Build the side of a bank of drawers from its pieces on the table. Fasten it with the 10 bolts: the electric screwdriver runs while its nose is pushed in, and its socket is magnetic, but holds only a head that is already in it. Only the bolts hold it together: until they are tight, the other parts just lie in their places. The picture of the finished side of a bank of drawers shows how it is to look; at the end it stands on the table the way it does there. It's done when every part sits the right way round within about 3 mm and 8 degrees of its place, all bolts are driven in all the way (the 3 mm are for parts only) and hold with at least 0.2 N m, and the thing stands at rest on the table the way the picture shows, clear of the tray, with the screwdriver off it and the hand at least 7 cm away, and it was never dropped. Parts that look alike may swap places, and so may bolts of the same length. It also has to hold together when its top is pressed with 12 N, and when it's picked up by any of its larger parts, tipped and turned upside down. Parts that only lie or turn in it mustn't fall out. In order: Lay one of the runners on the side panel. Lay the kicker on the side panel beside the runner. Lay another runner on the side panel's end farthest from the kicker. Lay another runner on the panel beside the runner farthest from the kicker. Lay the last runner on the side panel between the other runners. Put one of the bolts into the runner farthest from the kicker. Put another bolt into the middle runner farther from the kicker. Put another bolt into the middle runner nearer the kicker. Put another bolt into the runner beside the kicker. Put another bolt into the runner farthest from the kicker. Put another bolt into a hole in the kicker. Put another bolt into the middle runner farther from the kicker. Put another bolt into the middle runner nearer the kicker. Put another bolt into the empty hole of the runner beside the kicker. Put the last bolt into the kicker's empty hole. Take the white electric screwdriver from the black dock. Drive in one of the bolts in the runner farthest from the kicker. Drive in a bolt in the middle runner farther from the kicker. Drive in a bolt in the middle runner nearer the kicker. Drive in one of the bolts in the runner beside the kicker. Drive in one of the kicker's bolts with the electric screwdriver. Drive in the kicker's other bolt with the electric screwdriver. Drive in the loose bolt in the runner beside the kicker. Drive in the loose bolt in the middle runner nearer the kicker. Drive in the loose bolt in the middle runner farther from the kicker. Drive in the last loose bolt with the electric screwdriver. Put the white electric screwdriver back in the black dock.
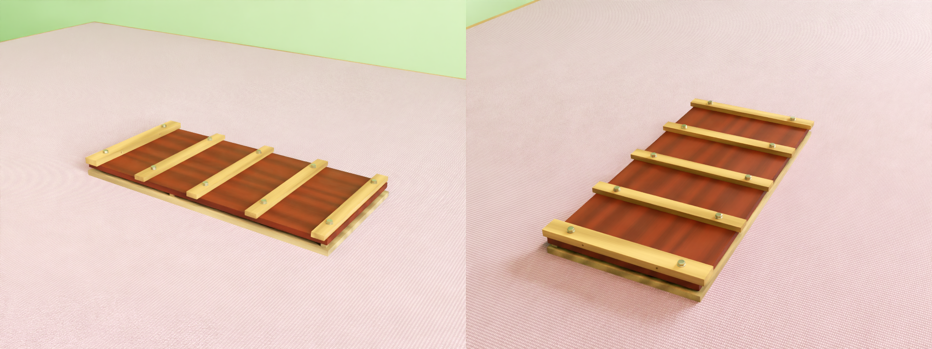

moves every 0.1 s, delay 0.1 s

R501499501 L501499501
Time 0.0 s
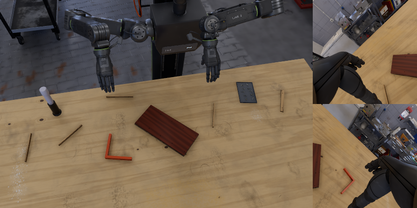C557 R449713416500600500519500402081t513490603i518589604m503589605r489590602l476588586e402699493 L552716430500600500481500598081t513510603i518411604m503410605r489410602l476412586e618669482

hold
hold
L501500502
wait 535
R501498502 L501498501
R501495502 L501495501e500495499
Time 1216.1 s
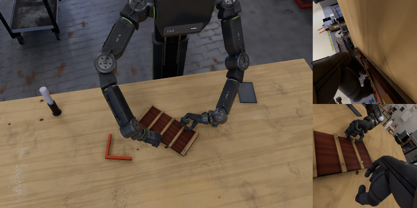C557 R494785378501600500600499506012t514522590i514556592m505536562r492534555l482533550e443711435 L533797405428543446558495419005t515473590i515449592m505464562r492466555l482467550e601743471

L496488503501500499500
L488484506502500496500
L476482509503500493500
L463482513505500490500
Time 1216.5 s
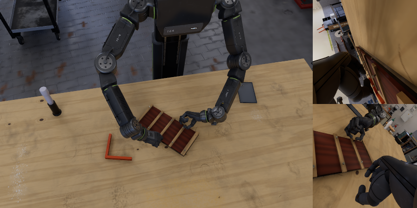C557 R495785378501600500600499506012t514522590i514556592m505536562r492534555l482533550e443711435 L530793406429546446558495419005t515473590i515449592m505464562r492466555l482467550e603742471

L454483517507500487500
L448485522509500484500
L449486526510500482500
L453487529511499481500
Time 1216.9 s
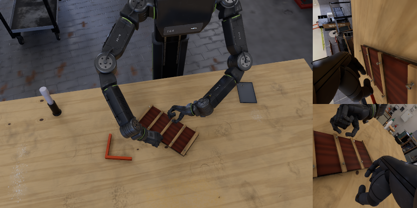C557 R494785378501600500600499506012t514522590i514556592m505536562r492534555l482533550e443711435 L514788412439562451557492418005t515473590i515449592m505464562r492466555l482467550e602738466

L462489532511499480500
L470490535512499480500
L480492538512499481500
L490494541513498481500
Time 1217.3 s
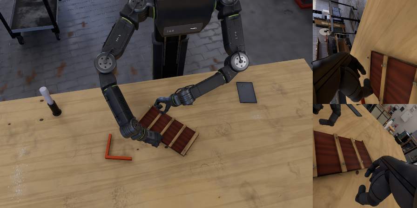C557 R494785378501600500600499506012t514522590i514556592m505536562r492534555l482533550e443711435 L500785423457581460556489418005t515473590i515449592m505464562r492466555l482467550e594730457

L502496543513498481500
L512498545513498482500
L522500545513498483500
L531502545513498484500
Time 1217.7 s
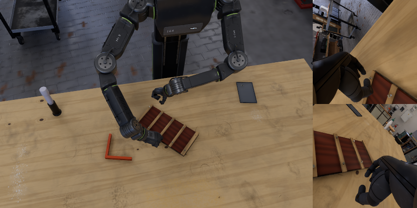C557 R494785378501600500600499506012t514522590i514556592m505536562r492534555l482533550e443711435 L502784439477593472556489418005t515473590i515449592m505464562r492466555l482467550e591725453

L539504544513499485500
L544504542512499487500
L548504541511499488500
L550505540510499489500
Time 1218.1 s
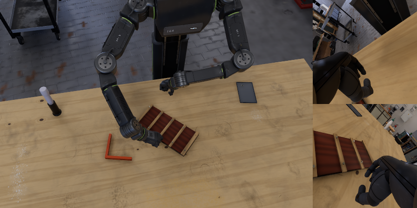C557 R494785378501600500600499506012t514522590i514556592m505536562r492534555l482533550e443711435 L516786454495599485556491417005t515473590i515449592m505464562r492466555l482467550e597723454

L551506539510499490500
L551507536510499491500
L552507534509499492500
L553508533508500493500
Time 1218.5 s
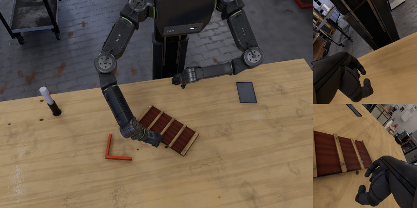C557 R494785378501600500600499506012t514522590i514556592m505536562r492534555l482533550e443711435 L534788468507600496556493417005t515473590i515449592m505464562r492466555l482467550e610722458

L555509533508500493500
L556509532508500494500
L557509532508499494500
L557509531507500494500
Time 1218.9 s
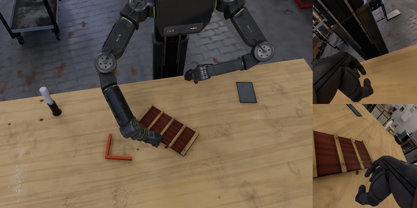C557 R494785378501600500600499506012t514522590i514556592m505536562r492534555l482533550e443711435 L553791479515599505556496417005t515473590i515449592m505464562r492466555l482467550e624721466

L556508530507500495500
L553508527506500495500
L545506523505500496500
L535505518504500497500
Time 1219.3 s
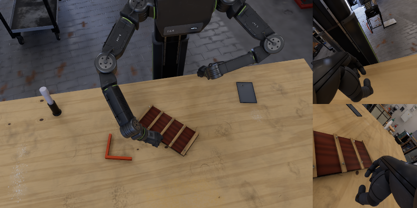C557 R495785378501600500600499506012t514522590i514556592m505536562r492534555l482533550e443711435 L573794489521597513556499417005t515473590i515449592m505464562r492466555l482467550e637718478

L524503512503500498500
hold
L504500503
Le499498496
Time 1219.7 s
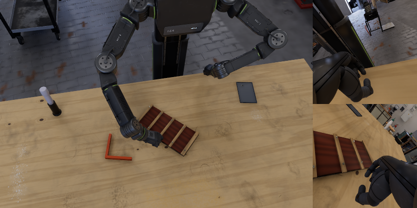C557 R495785378501600500600499506012t514522590i514556592m505536562r492534555l482533550e443711435 L581795493523596516556500417005t515473590i515449592m505464562r492466555l482467550e642716484

hold
hold
hold
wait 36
B499504495
